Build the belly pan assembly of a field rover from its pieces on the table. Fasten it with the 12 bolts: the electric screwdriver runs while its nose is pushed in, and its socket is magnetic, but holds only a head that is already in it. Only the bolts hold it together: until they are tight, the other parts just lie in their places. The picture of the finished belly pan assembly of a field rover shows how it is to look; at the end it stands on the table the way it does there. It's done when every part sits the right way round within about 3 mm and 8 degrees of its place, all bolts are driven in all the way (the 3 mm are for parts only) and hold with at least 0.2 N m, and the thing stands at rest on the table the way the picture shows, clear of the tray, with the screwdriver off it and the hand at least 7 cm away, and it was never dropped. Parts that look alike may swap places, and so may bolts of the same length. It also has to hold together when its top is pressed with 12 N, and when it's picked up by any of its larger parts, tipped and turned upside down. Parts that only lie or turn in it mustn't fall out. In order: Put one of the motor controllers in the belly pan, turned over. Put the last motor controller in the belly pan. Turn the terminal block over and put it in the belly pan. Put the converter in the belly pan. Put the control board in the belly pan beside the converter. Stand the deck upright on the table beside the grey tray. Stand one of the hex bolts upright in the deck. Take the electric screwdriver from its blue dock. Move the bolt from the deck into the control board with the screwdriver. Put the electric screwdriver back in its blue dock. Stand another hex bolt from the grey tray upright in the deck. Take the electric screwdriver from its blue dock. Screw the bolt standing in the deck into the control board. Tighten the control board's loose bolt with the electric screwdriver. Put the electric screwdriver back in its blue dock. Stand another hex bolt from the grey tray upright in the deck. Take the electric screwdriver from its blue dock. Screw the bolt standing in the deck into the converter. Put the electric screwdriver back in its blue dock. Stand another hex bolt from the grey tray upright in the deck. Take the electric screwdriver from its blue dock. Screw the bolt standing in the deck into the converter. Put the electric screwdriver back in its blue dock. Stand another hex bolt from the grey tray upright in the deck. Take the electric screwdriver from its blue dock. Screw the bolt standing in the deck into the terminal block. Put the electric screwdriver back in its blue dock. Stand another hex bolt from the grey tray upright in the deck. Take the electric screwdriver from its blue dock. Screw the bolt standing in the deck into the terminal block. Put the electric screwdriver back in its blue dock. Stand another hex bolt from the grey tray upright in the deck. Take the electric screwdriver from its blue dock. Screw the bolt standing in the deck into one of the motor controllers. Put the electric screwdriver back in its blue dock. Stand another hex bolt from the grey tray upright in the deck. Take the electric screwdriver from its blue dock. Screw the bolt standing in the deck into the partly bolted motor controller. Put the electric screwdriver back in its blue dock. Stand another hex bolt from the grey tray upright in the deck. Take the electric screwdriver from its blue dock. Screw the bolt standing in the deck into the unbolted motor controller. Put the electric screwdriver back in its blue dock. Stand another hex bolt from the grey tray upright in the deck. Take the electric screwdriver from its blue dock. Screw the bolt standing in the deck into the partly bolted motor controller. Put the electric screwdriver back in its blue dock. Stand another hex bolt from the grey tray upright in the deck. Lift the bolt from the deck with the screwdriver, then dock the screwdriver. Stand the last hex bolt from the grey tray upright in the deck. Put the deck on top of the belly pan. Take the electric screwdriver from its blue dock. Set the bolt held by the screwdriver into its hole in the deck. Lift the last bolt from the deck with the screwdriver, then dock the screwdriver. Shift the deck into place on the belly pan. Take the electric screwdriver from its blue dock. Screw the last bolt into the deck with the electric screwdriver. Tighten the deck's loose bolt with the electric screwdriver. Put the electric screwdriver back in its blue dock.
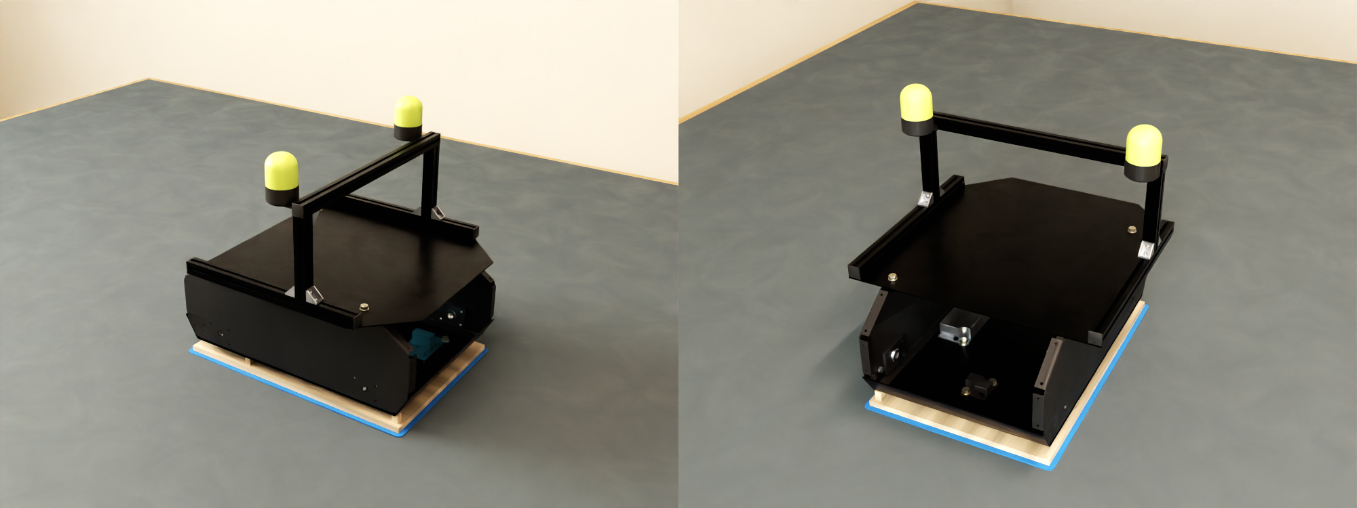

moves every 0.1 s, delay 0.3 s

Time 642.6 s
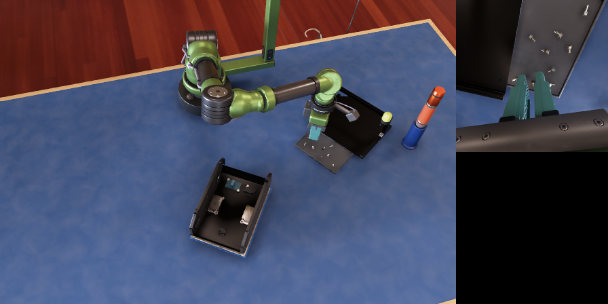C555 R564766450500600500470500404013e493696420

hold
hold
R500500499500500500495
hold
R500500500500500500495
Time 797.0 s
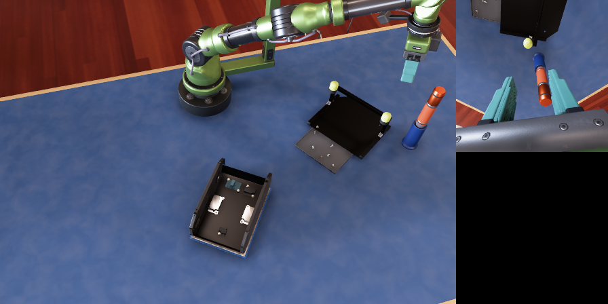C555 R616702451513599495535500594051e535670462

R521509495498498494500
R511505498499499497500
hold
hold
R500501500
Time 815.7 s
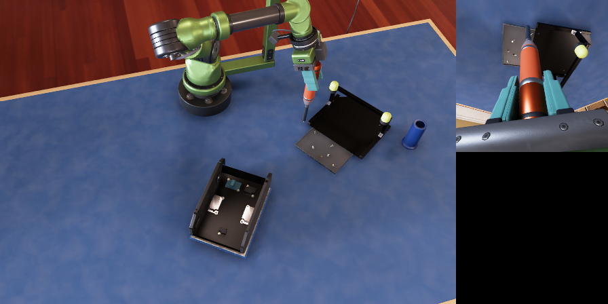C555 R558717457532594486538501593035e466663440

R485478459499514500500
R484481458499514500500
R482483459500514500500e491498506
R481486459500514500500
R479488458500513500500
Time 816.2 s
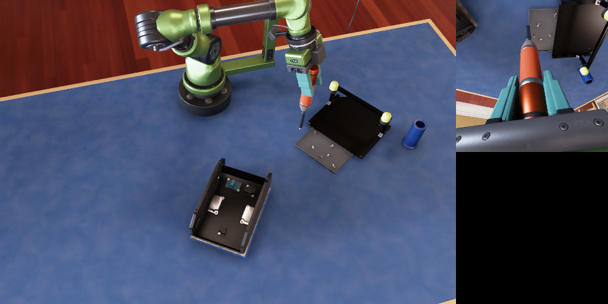C555 R551703438528594479557501582035e458661445

R476490458499513500500
R474491458499514500500
R472492460500514500500
R471494462500513500500e494502502
R469497462499513500500
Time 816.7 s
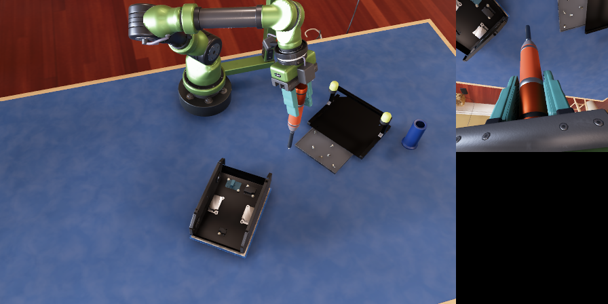C555 R541696417523594474574501567035e454660449

R467500463500513500500
R467501465500513500500
R466502466500513500500e495504499
R465505468499513500500
R465510470500513500500
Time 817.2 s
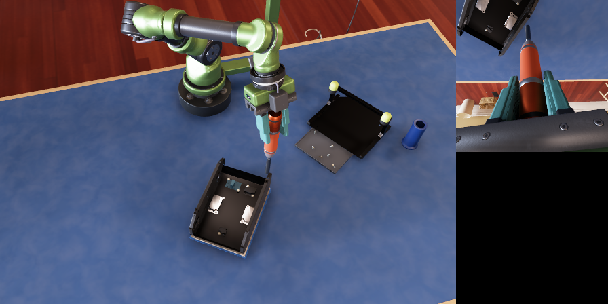C555 R523694393514594468590501544035e450660450

R467515473500511500500e492509495
R472520477500509500500
R481526485499506500500
R490531493500504500500
R496534497e490515493
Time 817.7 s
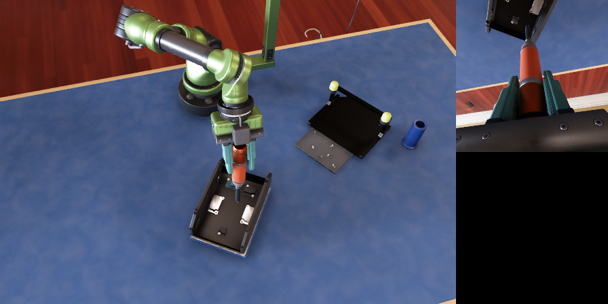C555 R506698377507594466597501523035e446663449

R500533499
R501526501
R501516501
R500507500
hold
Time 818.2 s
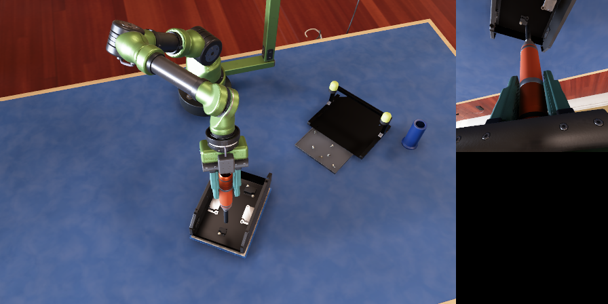C555 R499716371504594465599501514035e441671445

hold
hold
hold
hold
hold
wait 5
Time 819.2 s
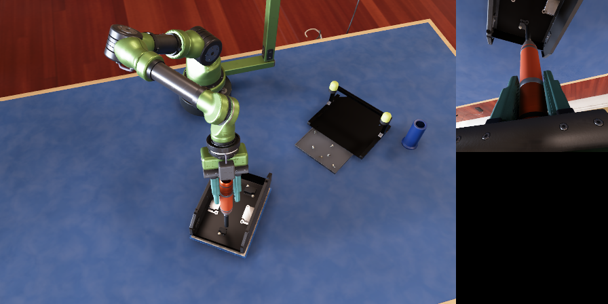C555 R499721371504594465599501514035e440672445

hold
R500500500
R500503500
R500506500
R500507500
R500506501
R500504501
R500502500e498504498
R500502500
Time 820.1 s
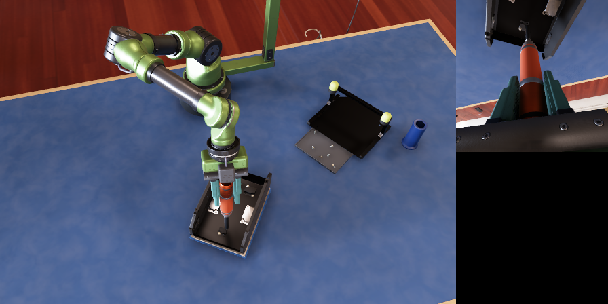C555 R499723371504594465599501514035e439673444

R501502500
R500502500
hold
R499502500
hold
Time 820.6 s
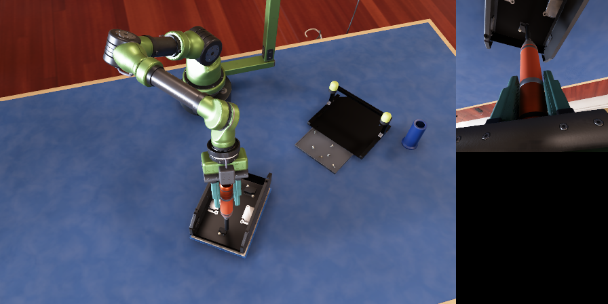C555 R499725371504594465599501515035e439675444

R500503500
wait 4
R499502500
R499501500
R499500501
R499501501
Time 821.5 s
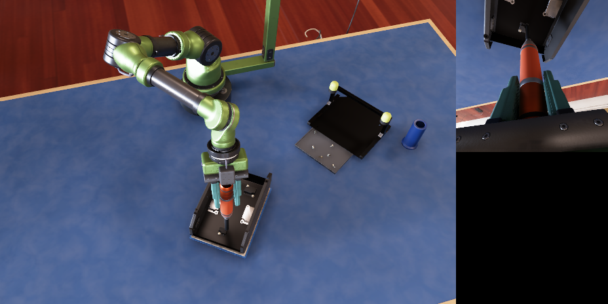C555 R499725371504594465599501514035e439675444

R499501500
hold
R500501499500500501500
hold
R501501500
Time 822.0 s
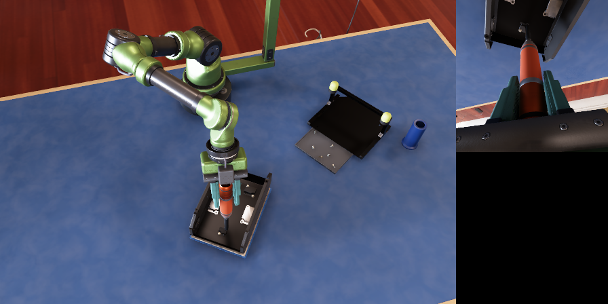C555 R499725372505594465599500514035e438675444

hold
R501501501
hold
R500501501
R499502501
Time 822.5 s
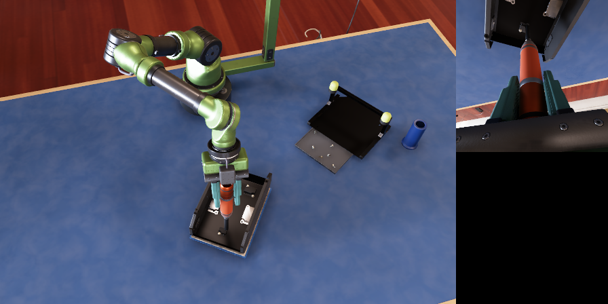C555 R499725371504594465599501515035e439674444

hold
R498502500
hold
R500501499
hold
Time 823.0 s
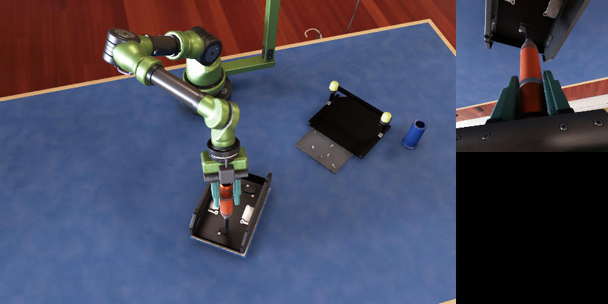C555 R499725372504593465599501514035e438674444

hold
R500499500
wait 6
R500500500
R500501500
hold
R500501499
hold
R500501498
R501501499
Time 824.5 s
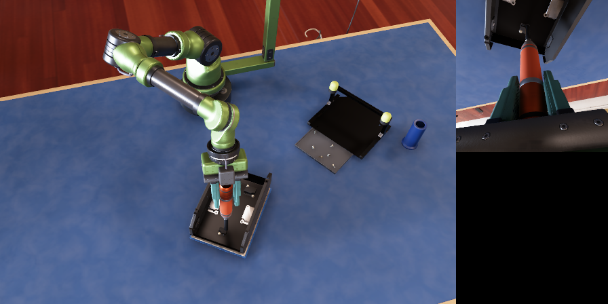C555 R499726372504594465599501514035e439675444

hold
hold
R500501500
hold
hold
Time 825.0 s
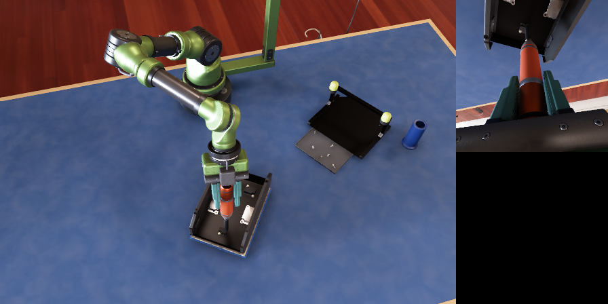C555 R499726371504594466599501515035e439674443

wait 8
R500503500
R499504500
R499505500
R499505500
hold
R499504499
hold
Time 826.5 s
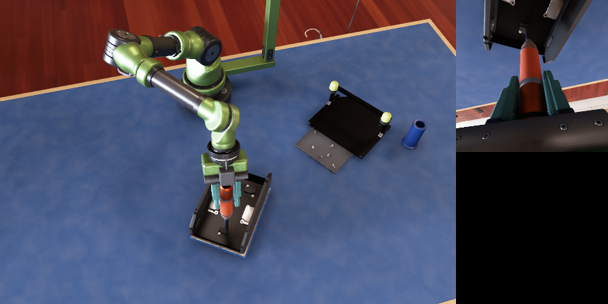C555 R499727372504594465599501514035e439675444

R499504498
hold
R500503499
R500503500
hold
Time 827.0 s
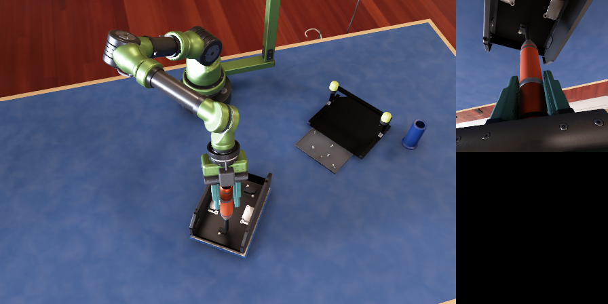C555 R499727371504594466599501515035e439675443

R500504500
R499504500
hold
hold
hold
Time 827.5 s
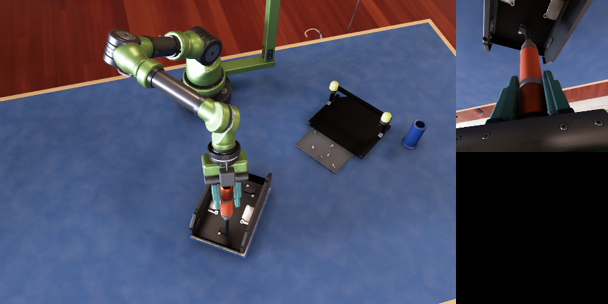C555 R499727372504594466599501514035e439675443

hold
hold
hold
hold
hold
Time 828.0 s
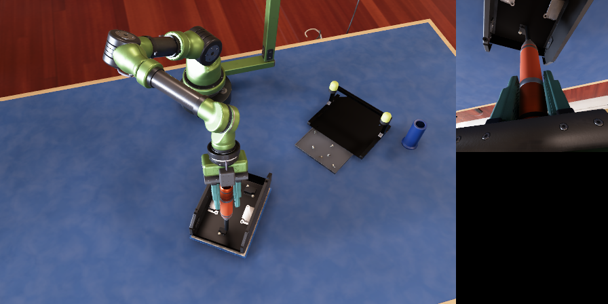C555 R499727372504594465599501515035e438675444

hold
hold
hold
hold
hold
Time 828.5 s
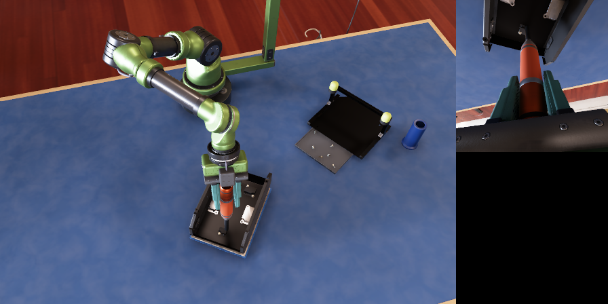C555 R499727372504594465599501515035e438675444

hold
hold
hold
hold
hold
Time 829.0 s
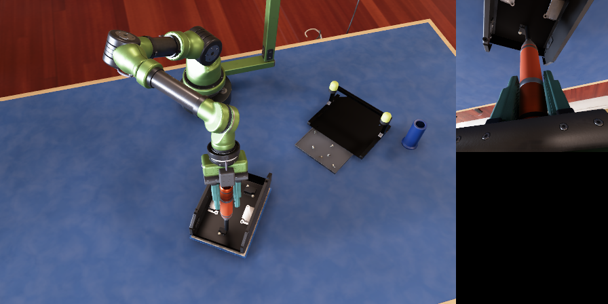C555 R499728372504594465599501515035e438675444

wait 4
R500502499
R500498500
R500495500
R500493500
R500491500
R500494500
hold
hold
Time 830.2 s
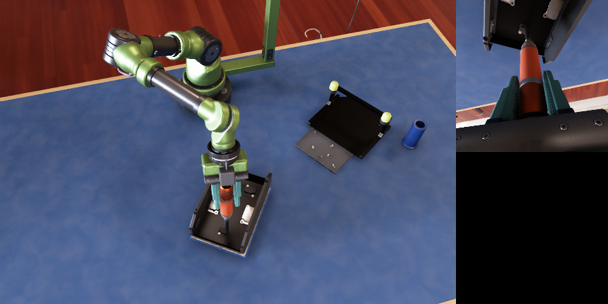C555 R499727372504594465599501514035e439674444

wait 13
R500497500
R500492500e500500500
R500484500
R500474501
R501467501
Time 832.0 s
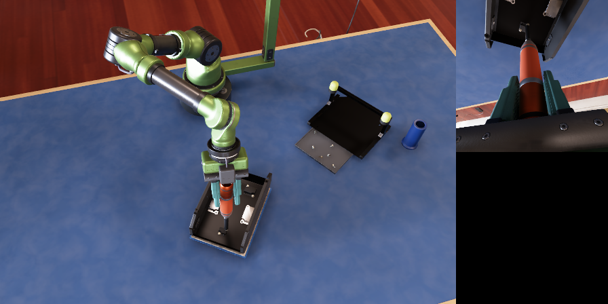C555 R499724372504594465599501514035e439673444

R502463501
R506465501500498500500e511488503
R515472502499496500500
R526482503499494500500
R538491505499492500500
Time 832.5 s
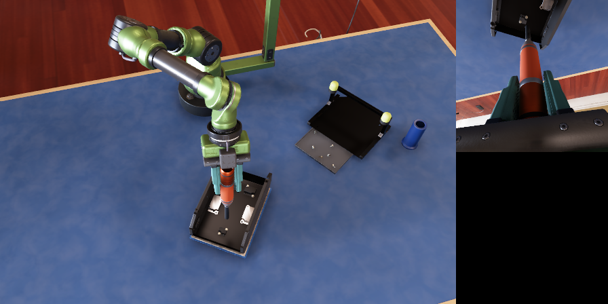C555 R500708372504594465599501515035e443668447

R545497505499490500500e521501486
R548500507499489500500
R549500509499489499500
R549499512499490499500
R547500514499490499500e524503489
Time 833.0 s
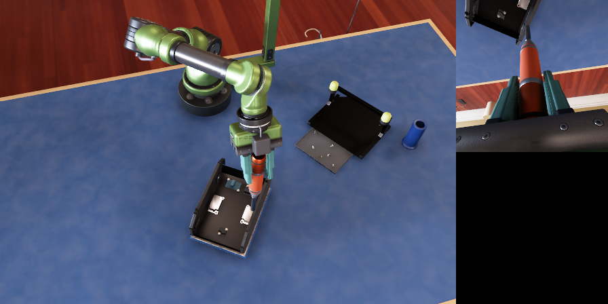C555 R518702374509593465596502529035e453665443

R547500515499489499500
R547499516499489499500
R546499516499490500500e529503492
R546500516499490500500
R546500518500490499500
